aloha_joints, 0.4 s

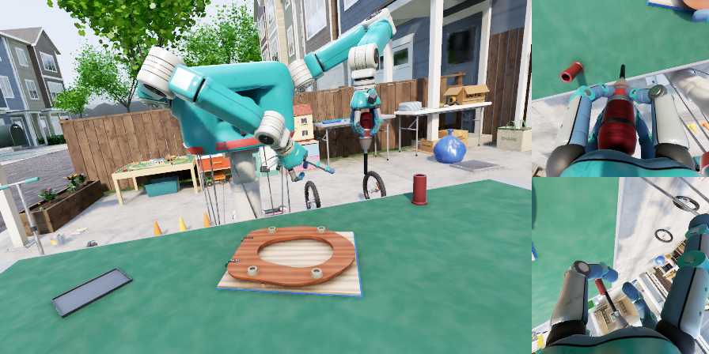R joints 96 17 -109 84 -23 32 95, 338 118 166, -37 59 -72, -39 61 69, 13, tips 0 -13 112, 96 0 109, 0 13 111, -96 0 109. L joints 108 76 -113 120 -75 68 -15, 385 312 262, -4 4 -100, 34 -94 -5, 23, tips 0 17 120, 18 0 122, 0 -19 122, -20 0 122. Torso joints 494. Base. Camera 1105 -248 382, -92 29 -25, 32 94 -12
[1.888, 1.331, -1.976, 2.089, -1.314, 1.182, -0.263, 0.18, 0.000, 0.017, 0.120, 0.018, 0.000, 0.122, 0.000, -0.019, 0.122, -0.020, 0.000, 0.122, 1.671, 0.289, -1.895, 1.467, -0.397, 0.564, 1.666, 0.10, 0.000, -0.013, 0.112, 0.096, 0.000, 0.109, 0.000, 0.013, 0.111, -0.096, 0.000, 0.109, 0.494, 0.000, 0.000, 0.000]

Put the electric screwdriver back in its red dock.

[1.870, 1.492, -2.050, 1.920, -1.284, 1.215, -0.284, 0.06, 0.000, -0.008, 0.103, -0.019, 0.000, 0.092, 0.000, 0.019, 0.091, 0.017, 0.000, 0.093, 1.677, 0.292, -1.894, 1.472, -0.396, 0.564, 1.670, 0.11, 0.000, -0.013, 0.111, 0.096, 0.000, 0.108, 0.000, 0.013, 0.111, -0.096, 0.000, 0.108, 0.492, 0.000, 0.000, 0.000]
